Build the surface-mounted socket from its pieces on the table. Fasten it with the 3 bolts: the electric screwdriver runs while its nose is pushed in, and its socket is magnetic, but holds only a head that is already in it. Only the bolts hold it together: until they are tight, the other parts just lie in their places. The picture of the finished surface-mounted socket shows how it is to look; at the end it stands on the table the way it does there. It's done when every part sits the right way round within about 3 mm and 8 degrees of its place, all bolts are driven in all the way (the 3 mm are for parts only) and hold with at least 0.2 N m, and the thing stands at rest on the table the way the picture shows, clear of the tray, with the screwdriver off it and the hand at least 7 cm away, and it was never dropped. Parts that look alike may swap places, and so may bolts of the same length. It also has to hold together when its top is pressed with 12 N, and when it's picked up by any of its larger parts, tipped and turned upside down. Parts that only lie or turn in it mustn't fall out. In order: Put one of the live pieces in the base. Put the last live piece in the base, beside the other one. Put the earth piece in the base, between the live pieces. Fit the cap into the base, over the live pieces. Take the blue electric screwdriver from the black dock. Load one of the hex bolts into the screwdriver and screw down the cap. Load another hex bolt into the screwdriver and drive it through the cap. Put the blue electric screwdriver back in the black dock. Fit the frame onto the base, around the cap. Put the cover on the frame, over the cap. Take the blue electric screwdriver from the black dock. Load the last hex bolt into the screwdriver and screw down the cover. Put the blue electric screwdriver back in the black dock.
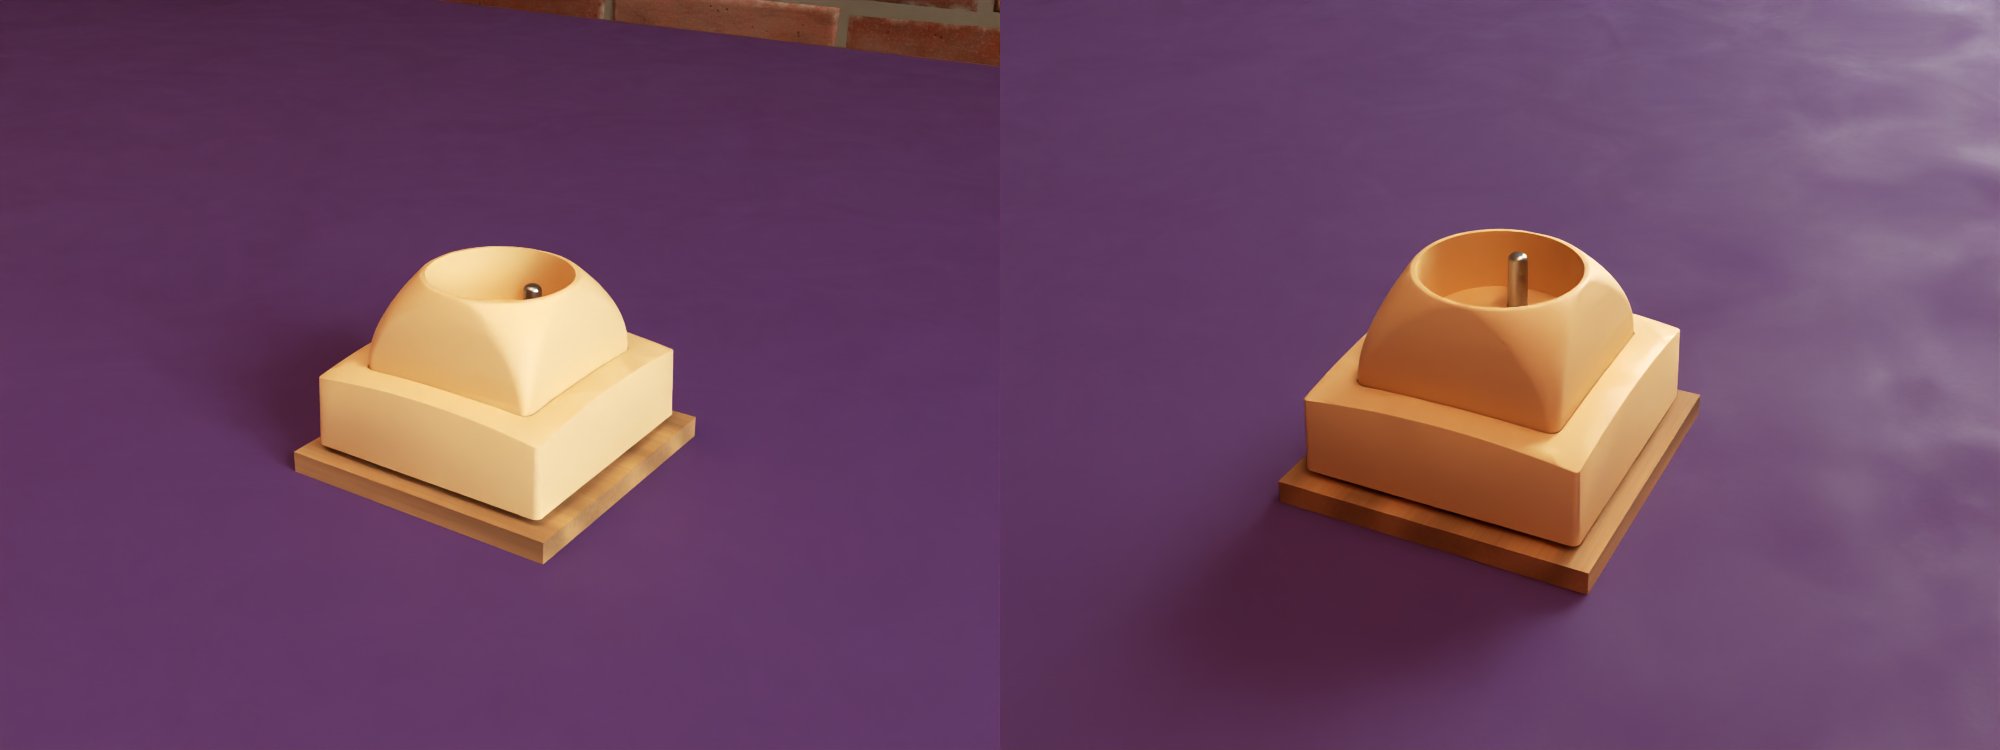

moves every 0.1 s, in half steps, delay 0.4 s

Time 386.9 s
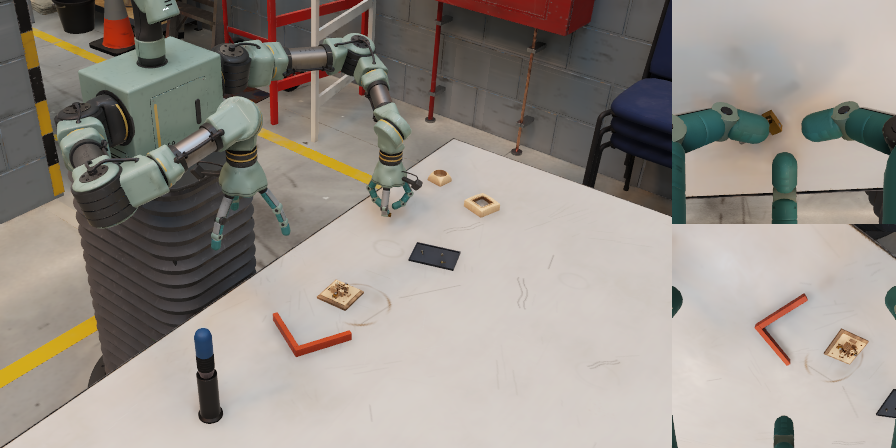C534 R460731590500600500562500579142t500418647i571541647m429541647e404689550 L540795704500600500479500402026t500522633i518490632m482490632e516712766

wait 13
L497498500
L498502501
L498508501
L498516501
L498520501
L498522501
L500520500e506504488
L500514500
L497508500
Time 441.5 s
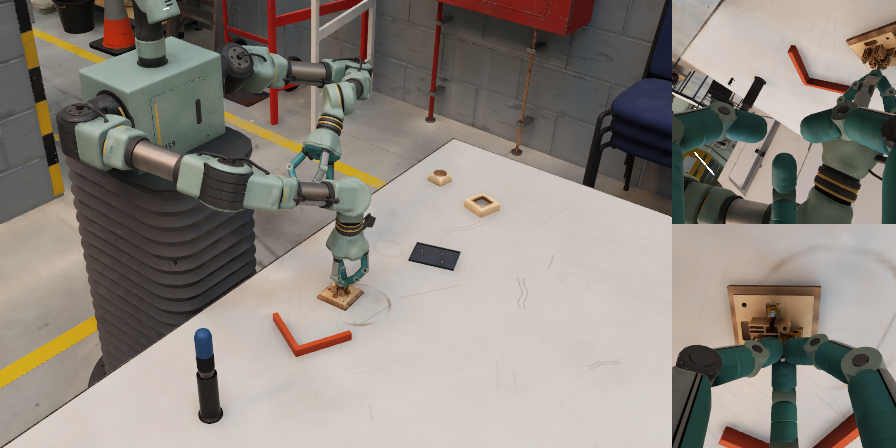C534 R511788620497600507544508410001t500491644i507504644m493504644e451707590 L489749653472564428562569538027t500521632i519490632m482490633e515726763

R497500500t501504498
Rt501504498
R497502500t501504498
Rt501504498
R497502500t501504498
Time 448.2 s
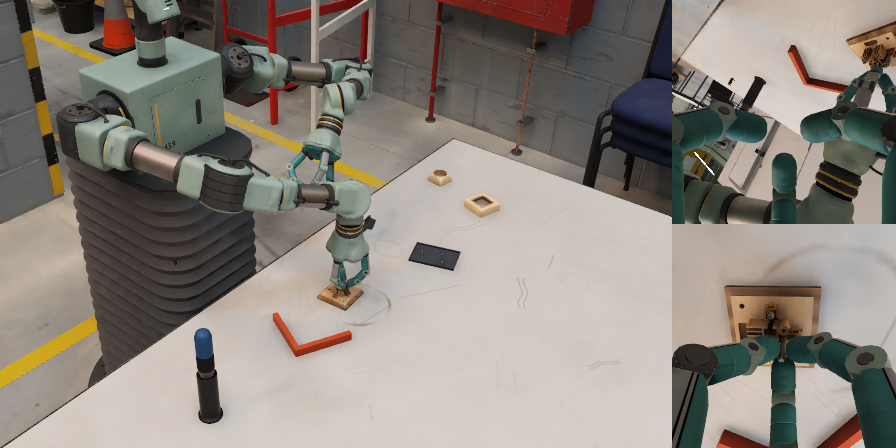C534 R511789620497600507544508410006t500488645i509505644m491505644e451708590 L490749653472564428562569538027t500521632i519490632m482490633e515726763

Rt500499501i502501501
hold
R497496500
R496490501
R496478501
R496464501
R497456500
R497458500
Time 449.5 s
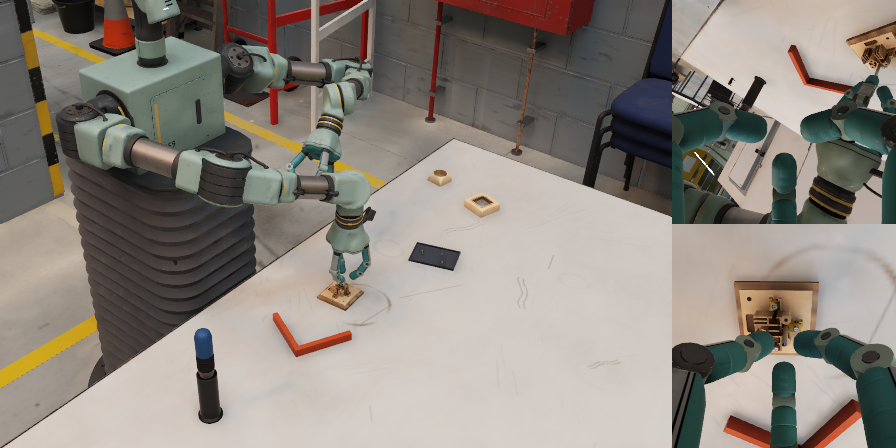C534 R511783620497600507544508410017t500483647i514508647m486508646e450703589 L489749653472564428562569538027t500521632i519490632m482490633e515726763

hold
hold
hold
hold
hold
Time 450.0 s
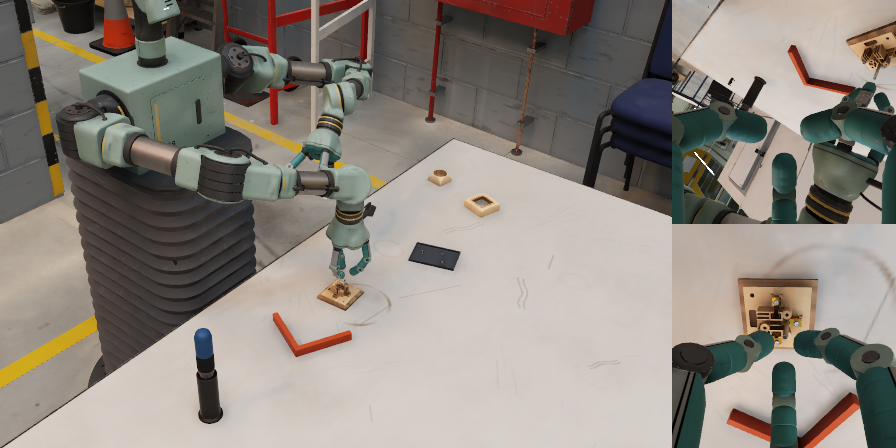C534 R511780620497600507544508410017t500483647i514508647m486508646e450702589 L489749653472564428562569538027t500521632i519490632m482490633e515726763

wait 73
Rt500495502i505503502m495503502
Rt500477506i520512506m479512506
Rt500454505i540523505m460523505
Rt500444499i549528499m451528499
Rt500458494i540523494m461523494
Rt500475494
Rt500490496m490506496
hold
hold
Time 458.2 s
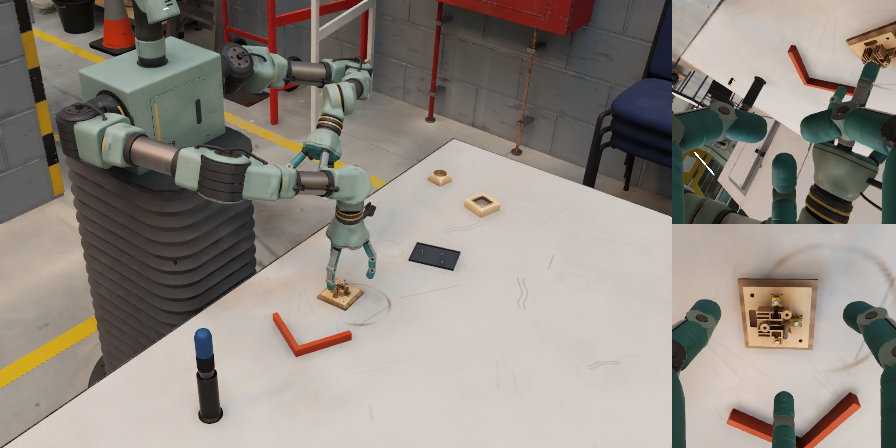C534 R511780620497600507544508410114t500433652i556532652m445532652e450702589 L489749653472564428562569538027t500521632i519490632m482490633e515726763

Rt500501500
hold
hold
hold
hold
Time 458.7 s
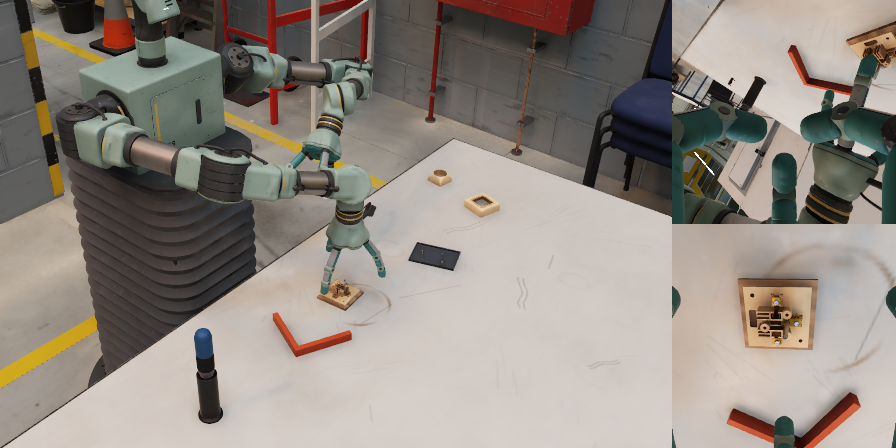C534 R511780620497600507544508410142t500417646i571541646m429541646e450702589 L489749653472564428562569538027t500521632i519490632m482490633e515726763

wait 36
R496486498
R493470498
R493442495
R491416495
R491390492
R490376490
R490368490
R490368490
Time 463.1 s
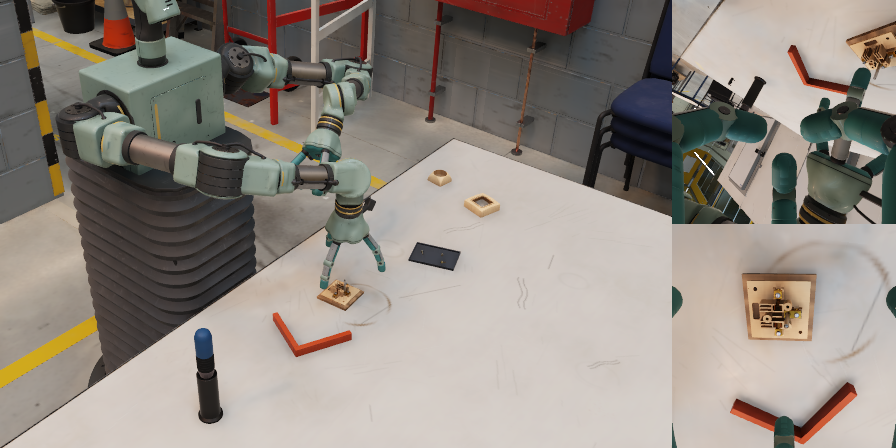C534 R511775619497600507544508410142t500418646i571541646m429541646e450699588 L490749653472564428562569538027t500521632i519490632m482490633e515726763

R485376484498502501500
R478390472498504501500
R463416453499510498500
R448444431499514498500
R434468412499518498500
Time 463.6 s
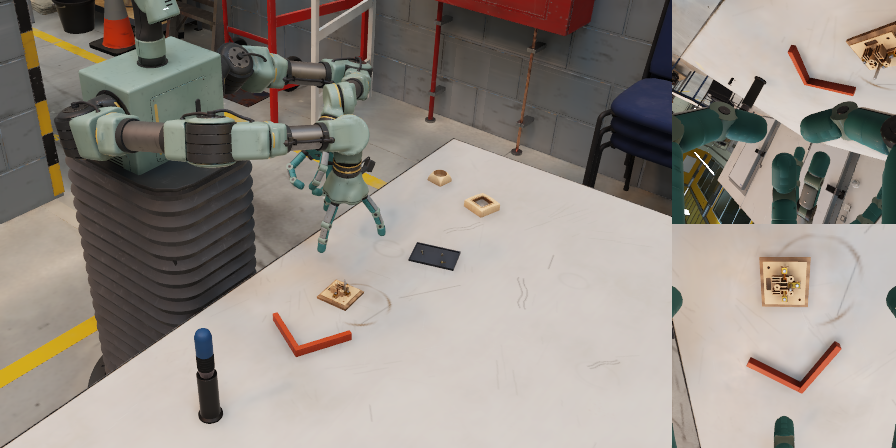C534 R509748617498600507544508410142t500418646i571541646m429541646e446681587 L489749653472564428562569538027t500521632i519490632m482490633e515726763

R424484400499522498500
R420494395499524498500
R419498393498524497500
R419498393498524497500
R418498396499524498500
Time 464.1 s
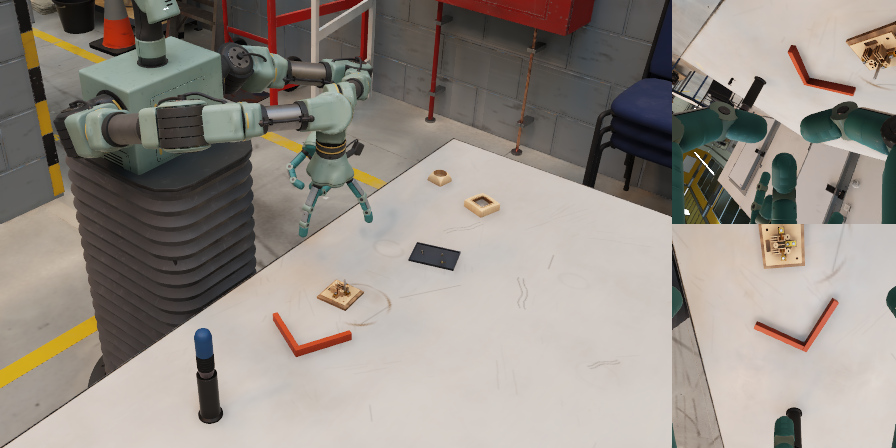C534 R500733604499600506535506407142t500418646i571541646m429541646e435670579 L489749653472564428562569538027t500521632i519490632m482490633e515726763

R418498396499524498500
R419498393499524498500
R419498393499524496500
R419498393499524496500
R417498395500524497500
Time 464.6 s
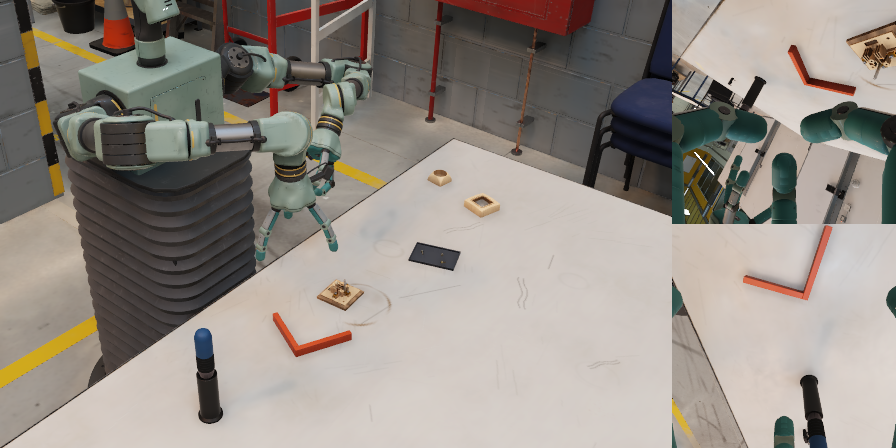C534 R483733580503600505518504402142t500418646i571541646m429541646e415669562 L489749653472564428562569538027t500521632i519490632m482490633e515726763

R420496395499524498500
R421496397499524498500
R423498395499524498500
R423498395499524496500
R421500397499524496500
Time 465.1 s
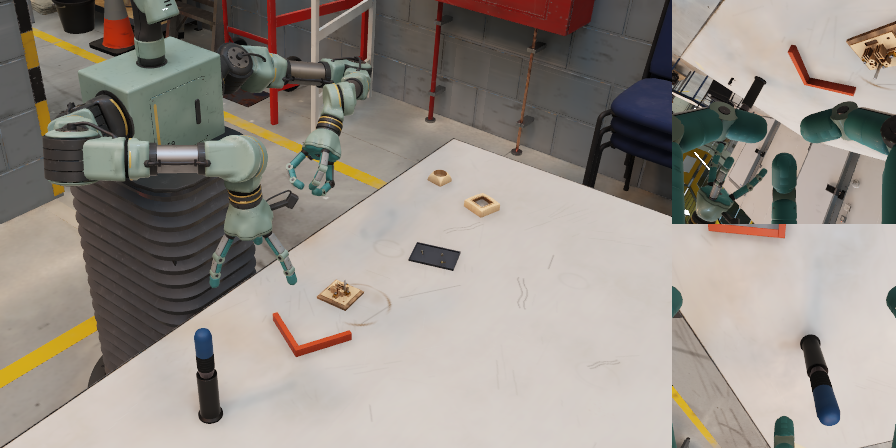C534 R465733556506600504499504400142t500418646i571541646m429541646e393671551 L489749653472564428562569538027t500521632i519490632m482490633e515726763

R420500395499524496500
R419498393500524497500
R420496395500524497500
R422498394500524497500
R424504400500522497500
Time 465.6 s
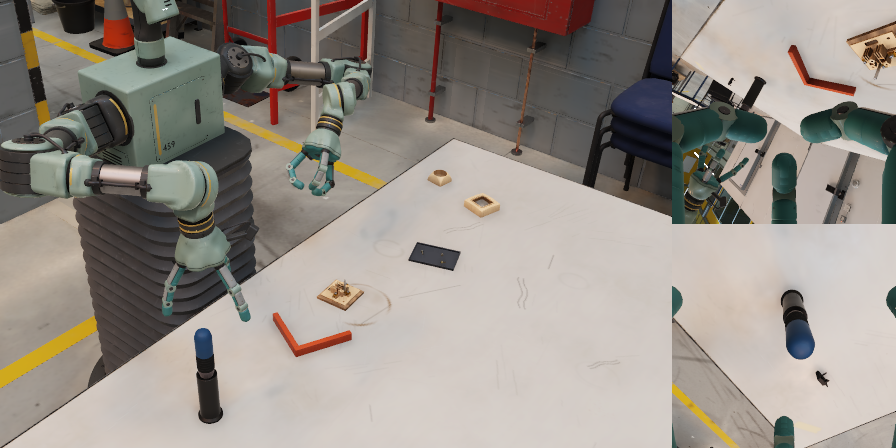C534 R449733533509600502481504402142t500418646i571541646m429541646e375674547 L489749653472564428562569538027t500521632i519490632m482490633e515726763

R427514407500522497500
R441536425500516497500
R454560442499512498500
R470588462
R481608476
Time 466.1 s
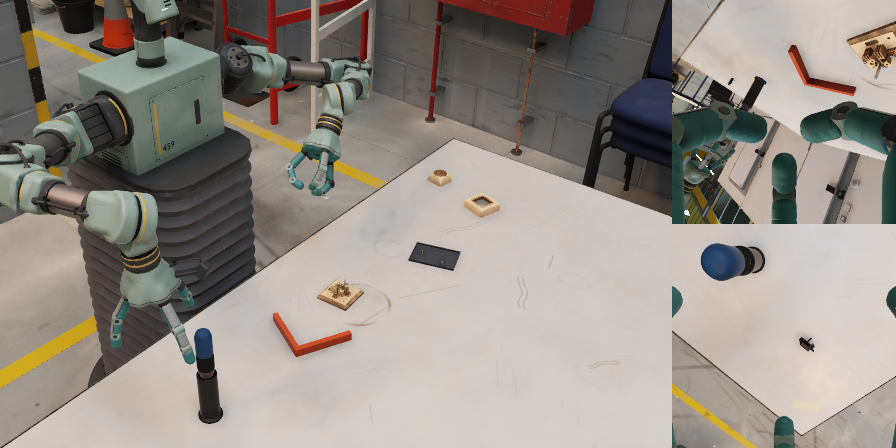C534 R432733509512599502464506407142t500418646i571541646m429541646e365678546 L489749653472564429562569538027t500521632i519490632m482490633e515726763

R490622487
R491628492
R491626495499502498500
R491620495
R493602498
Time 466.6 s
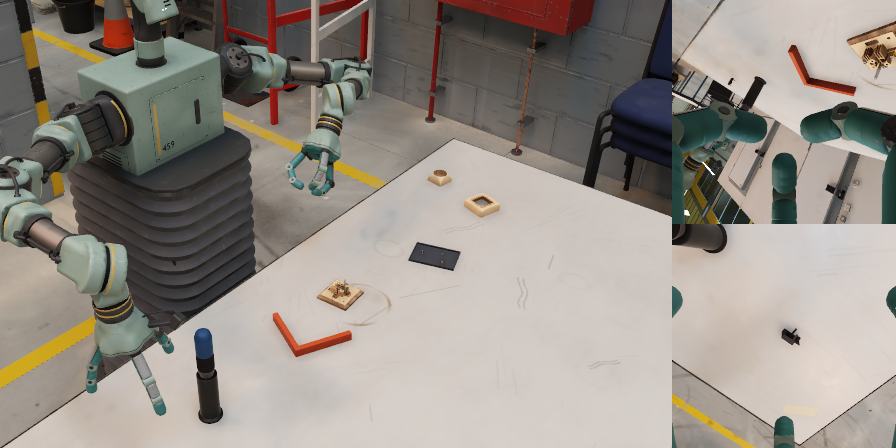C534 R424751498513599501458506410142t500418646i571541646m429541646e363686544 L489749653472564429562569538027t500521632i519490632m482490633e515726763

R496584501
R497560502
R498538501
R498518501
R498506501
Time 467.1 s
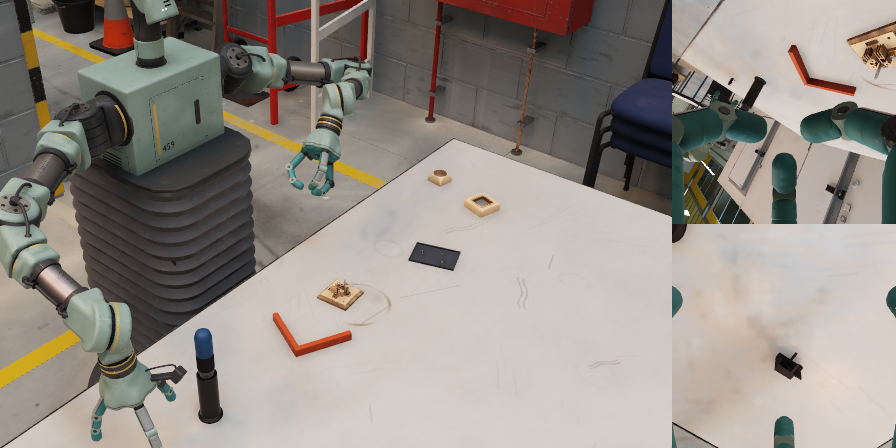C534 R422778496513599501457507410142t500418646i571541646m429541646e364700543 L489749652472564429562569538027t500521632i519490632m482490633e515726763

hold
hold
hold
hold
hold
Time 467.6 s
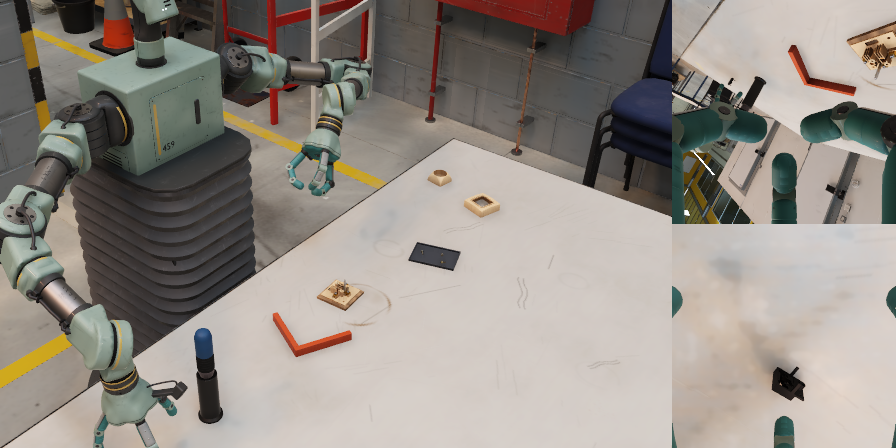C534 R422785496514599501457506410142t500418646i571541646m429541646e365704543 L489749653472564429562569538027t500521632i519490632m482490633e515726763

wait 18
R501500504
R505510506500498500500
R506520508
R508528507
R507524505
R508514504
R508502504
R511496504
R511490504
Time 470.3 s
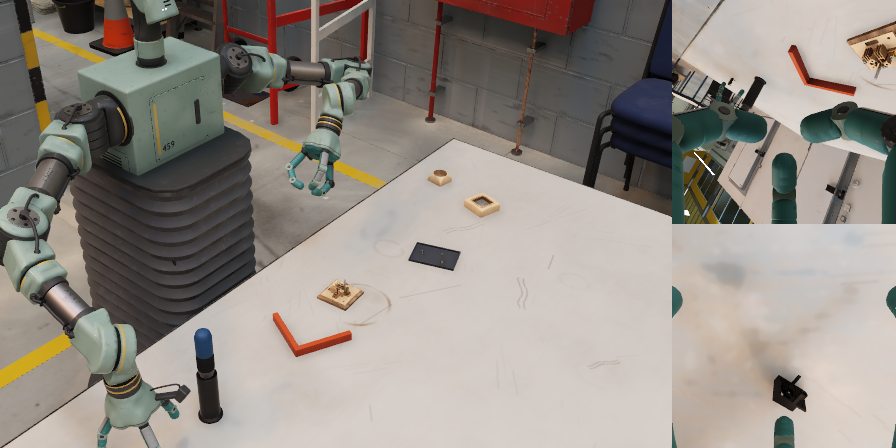C534 R423788497514599501458506410142t500418646i571541646m429541646e367706543 L489749653472564429562569538027t500521632i519490632m482490633e515726763

R512488503
R512488503
R512490503
R512490503
R512490503
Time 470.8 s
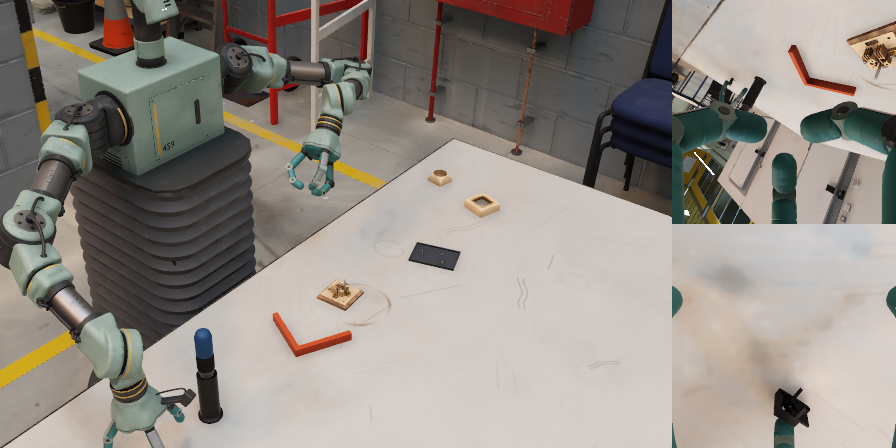C534 R425790497514599501458506410142t500418646i571541646m429541646e369707543 L489749653472564429562569538027t500521632i519490632m482490633e515726763

R514492504
R514494504
R514496504
R512494503
R510486503
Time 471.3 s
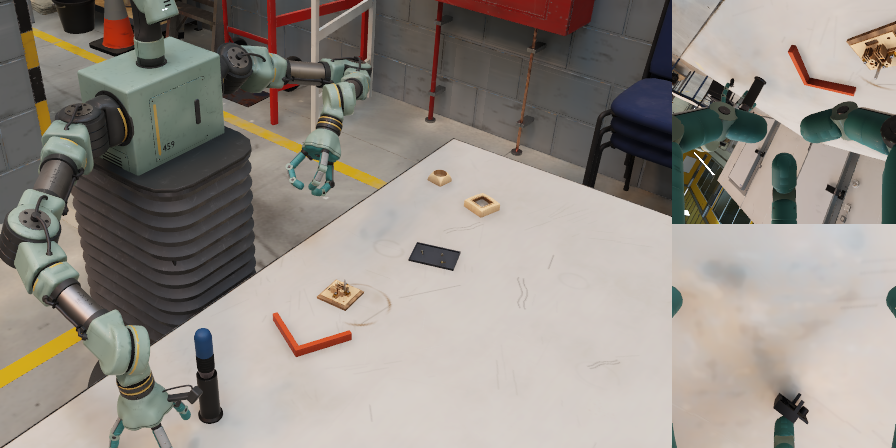C534 R428789497514599501458506410142t500418646i571541646m429541646e371707543 L489749653472564429562569538027t500521632i519490632m482490633e515726763

R505472503
R501460504
R500454503
R498462501
hold
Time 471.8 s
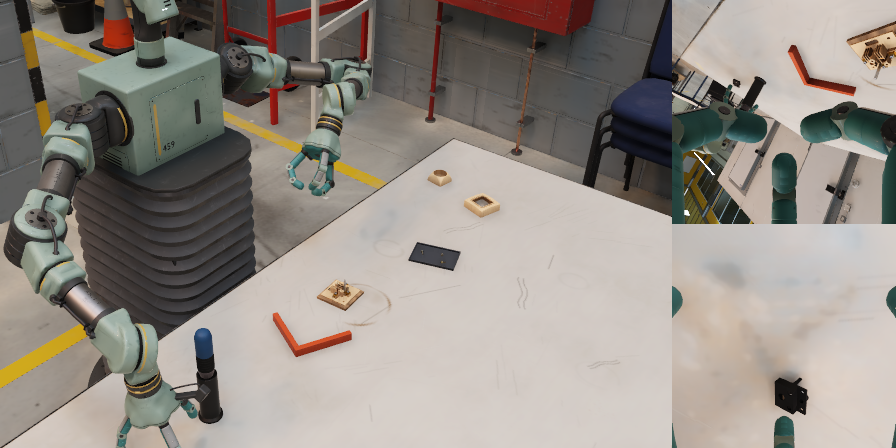C534 R431788498514599501458507410142t500418646i571541646m429541646e374707543 L489749653472564429562569538027t500521632i519490632m482490633e515726763

hold
hold
hold
R498496504
hold
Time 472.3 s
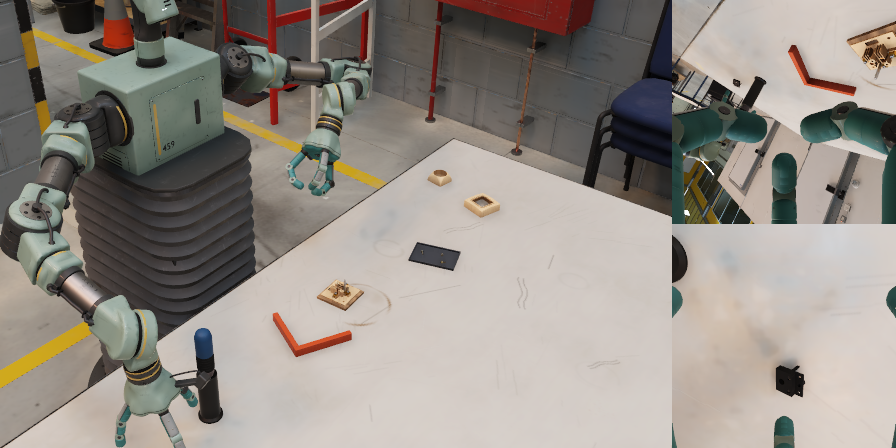C534 R432780498514599501458506410142t500418646i571541646m429541646e372703543 L489749653472564429562569538027t500521632i519490632m482490633e515726763

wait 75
Rt500503500i497498500m502498500
R497498502500508500500t500506502i493496503m507496503
R491500505498520501500t500515504i481489506m519489506
R482502506498540501500t500525504i468482505m532481505e486492501
R475506507497560502500t500531503i460477501m541477501
R469508509494576502500t500524500i468482497m532482497
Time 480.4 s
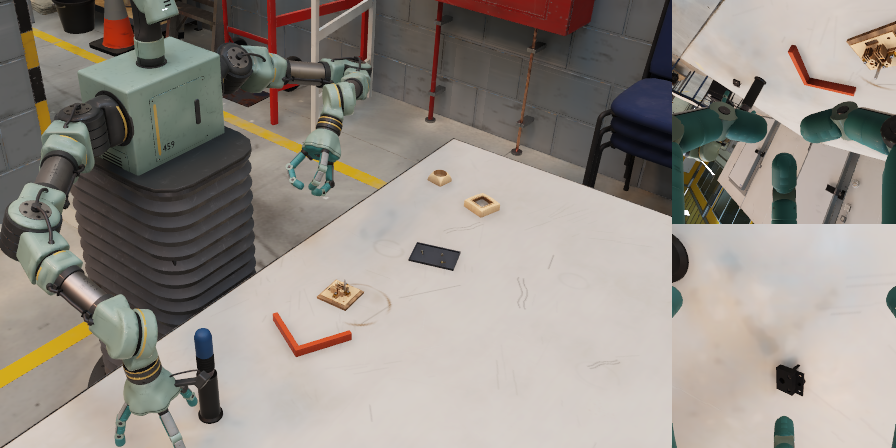C534 R432780498514599501458506410142t500419647i571541646m430541646e372703543 L489749653472564429562569538027t500521632i519490632m482490633e515726763

R463514511493588501500t500520497i476486493m525486493
R461512512490594497500t500521491i480488486m520488486
R460510511491598495500t500523489i482490486m517490486
R461508512490598490500t500522489i485491488m514492488
R463510511489596489500t500494497i510506493m490506493
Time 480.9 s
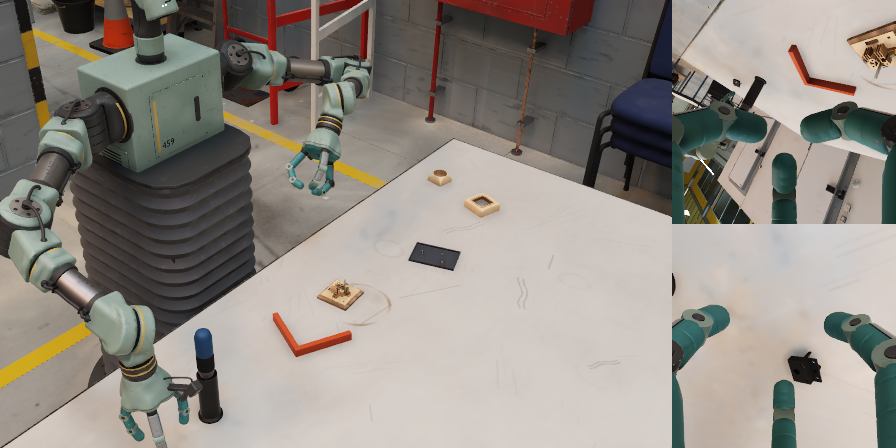C534 R428782498512599495431504428062t500452651i531518651m470517651e368701543 L489749653472564429562569538027t500521632i519490632m482490633e514725763

R465512510489592489500t500490495i520511497m480512497
R467516506489586489500t500494494i514508498m486508498
R472524504491570489500t500498494i509505499m490505499
R479530499493552491500t500499498
R489530496495530494500t500498500
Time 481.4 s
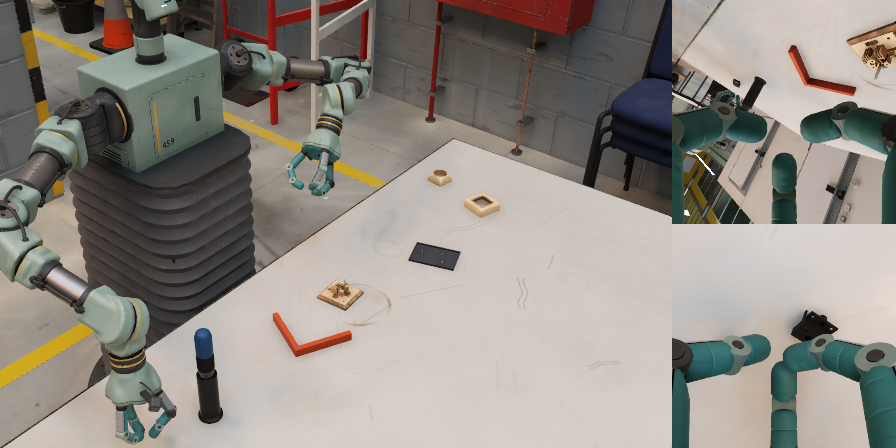C534 R419785500507598481400506492010t500480639i508505634m492505634e357702544 L489749653472564429562569538027t500521632i519490632m482490633e514725763

R495524497t500499499m499501500
R499516498
hold
hold
hold
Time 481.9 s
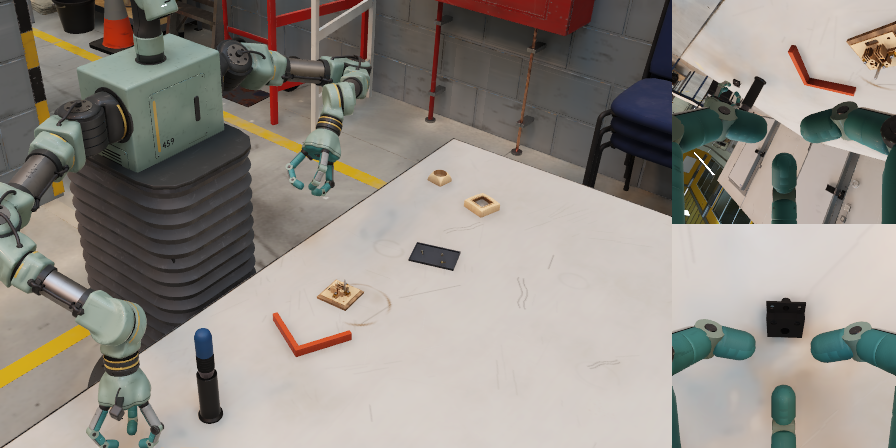C534 R414790500502596472409514540042t500470634i525514632m475514632e354705544 L489749653472564429562569538027t500521632i519490632m482490633e514725763

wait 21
R500500500
R500506497
R501512494
R501518494
R501520494
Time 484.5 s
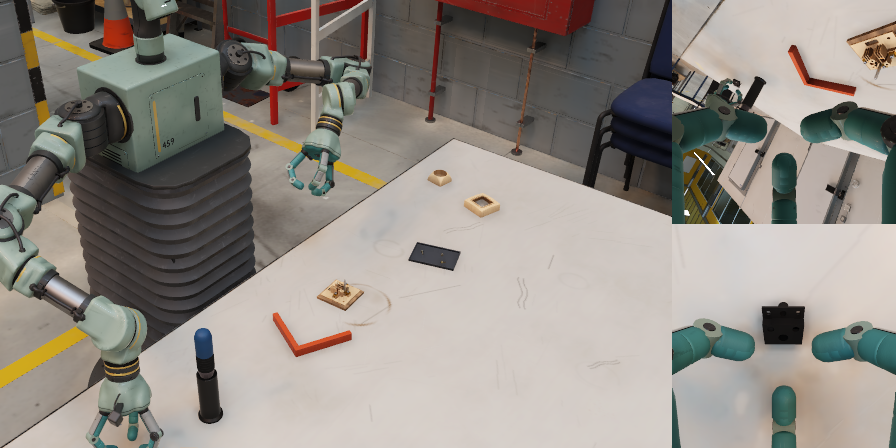C534 R414793499502596472410514541043t500470633i525514632m474515632e354706544 L489749653472564429562569538027t500521632i519490632m482490633e514725763

R501520494
R499514496
R500508497
hold
hold
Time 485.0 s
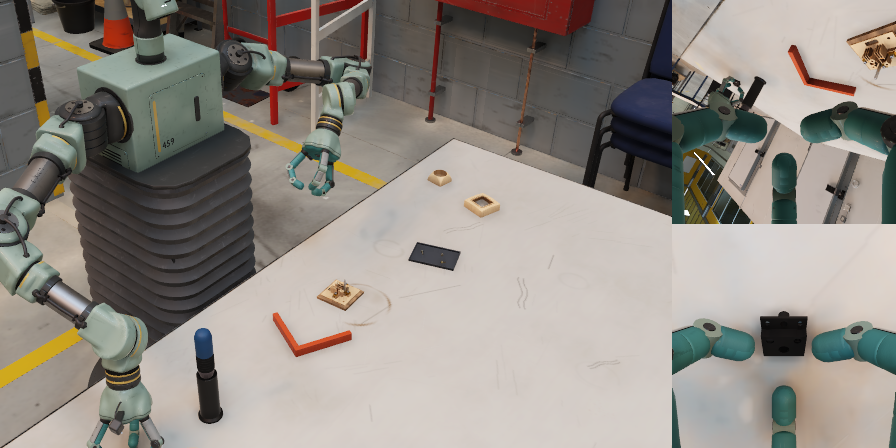C534 R414797498502596472410514541043t500470633i525514632m474515632e356708544 L489749653472564429562569538027t500521632i519490632m482490633e514725763

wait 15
Rt500506500i497498500m503498500
Ri496498500m504498500
Rt500506500i496498500m504498500
Rt500504500i496498500m504498500
Rt500498499i501500500m504498500
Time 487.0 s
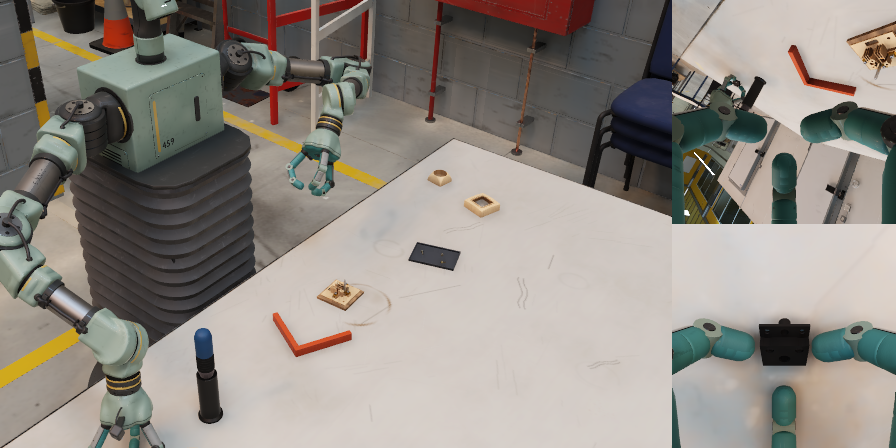C534 R414799497502596472410514541043t500470633i525514632m475515632e357709544 L489749653472564429562569538027t500521632i519490632m482490633e514725763

Rt500498499m504498500
Rm504498500
Rm504497500
Rm504497500
Rm504497500
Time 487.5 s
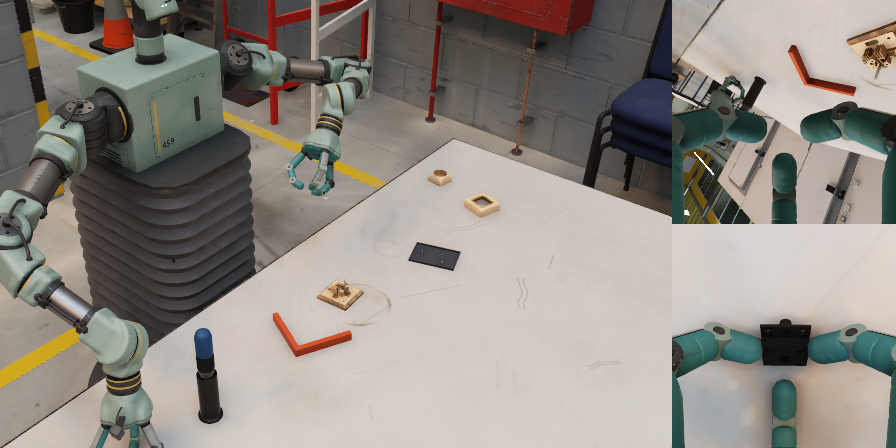C534 R414799497502596471410514541034t500475633i522513633m480512632e357709544 L489749653472564429562569538027t500521632i519490632m482490633e514725763

Rm504498500
Rm504498500
Rm504498500
Rm504498500
Rm504498500
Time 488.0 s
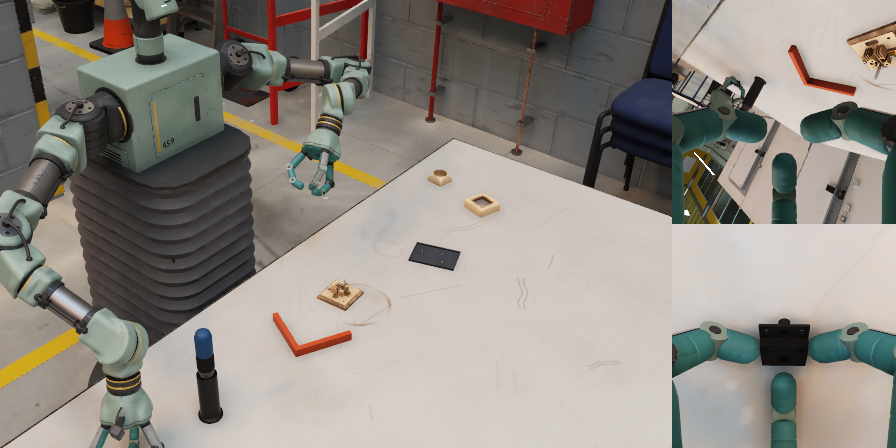C534 R414799497502596472410514541030t500473632i523513633m486508632e357709544 L489749653472564429562569538027t500521632i519490632m482490633e514725763

Rm504498500
Rm504497500
Rm504497500
Rt500503500i498499499m501499499
Rt500506499i495497498m503498497
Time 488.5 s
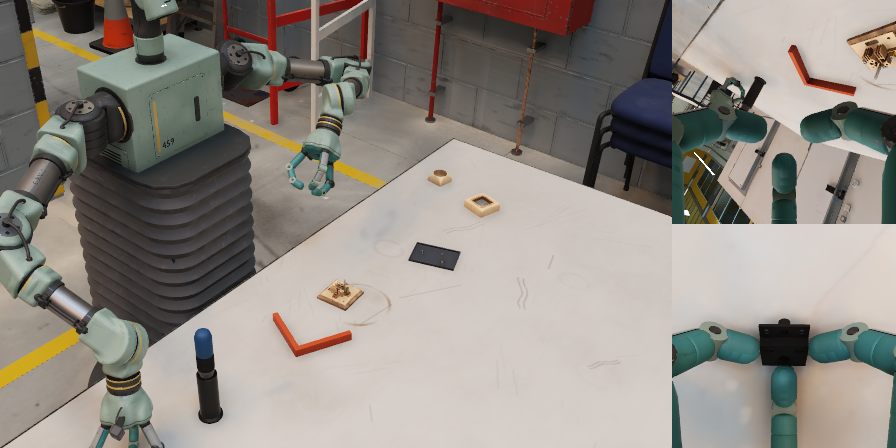C534 R414799497502596472410514541026t500473632i523513633m491505633e357709544 L489749653472564429562569538027t500521632i519490632m482490633e514725763

Rt500508498i492495496m505497495
Rt500507497i492495496m506497495
Rt500507497i492494496m505498497
R498496501i492493496
R498492501i493492496
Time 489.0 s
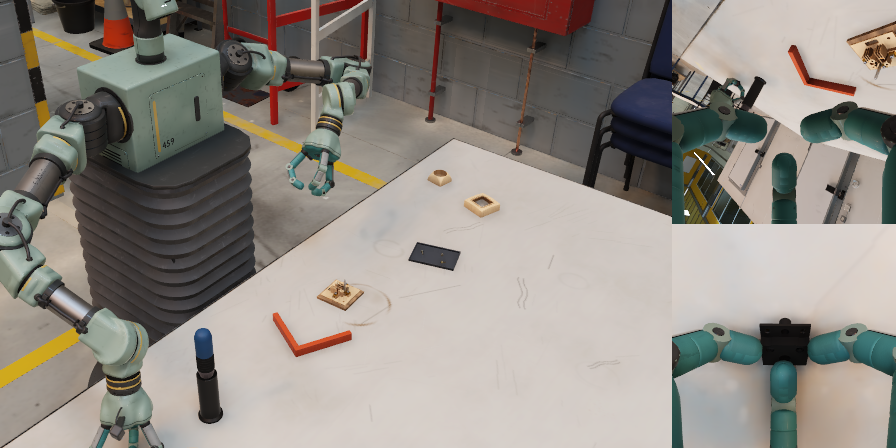C534 R414799497502596471410514541021t500476633i522513632m495502631e357709544 L489749653472564429562569538027t500521632i519490632m482490633e514725763

R498484501
R500474503
R500470503t500507496i495491496
R500472503
R498480501
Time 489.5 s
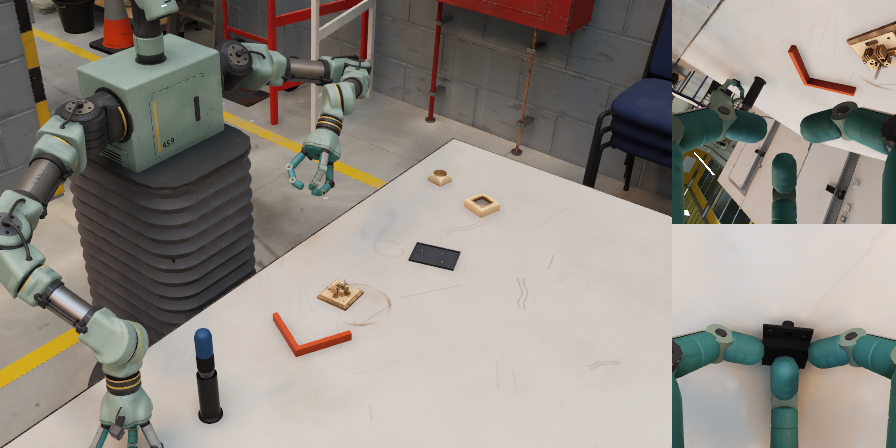C534 R414798497502596472410514541017t500476633i520515632m501500627e357709544 L489749653472564429562569538027t500521632i519490632m482490633e514725763

hold
Ri495490496
hold
hold
hold
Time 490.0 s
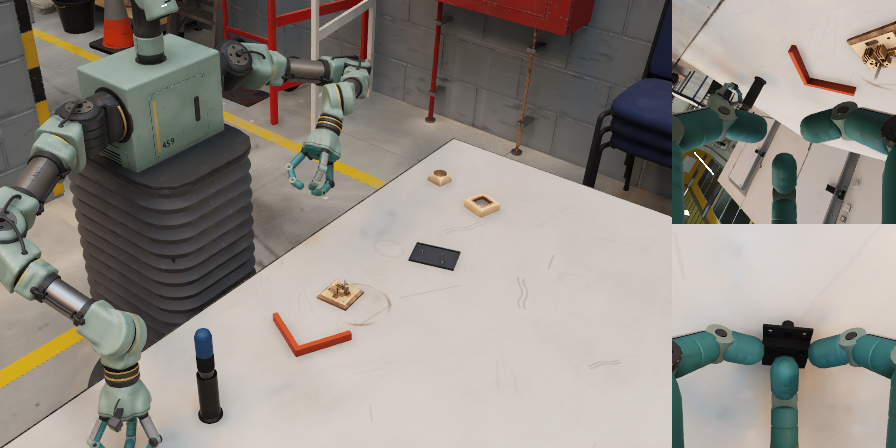C534 R414794497502596472410514541017t500477633i520515632m501500627e356707544 L489749653472564429562569538027t500521632i519490632m482490633e514725763

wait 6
Ri495490495
hold
hold
hold
hold
